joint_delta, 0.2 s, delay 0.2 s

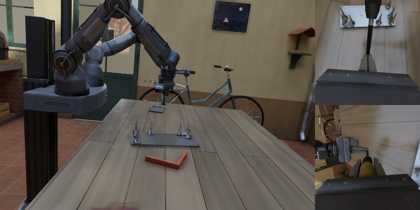R joints 0 43 3 91 29 50 -28, 515 -47 211, -1 69 -72, 16 -71 -69, 35. L joints 16 54 23 93 -3 36 91, 511 54 122, 0 -60 -80, -100 -1 1, 2. Torso joints 547. Base. Camera 482 -1251 415, 0 97 -23, 100 2 9

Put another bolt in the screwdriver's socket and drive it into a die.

R508498502500503506495466 L501501505501503499498499
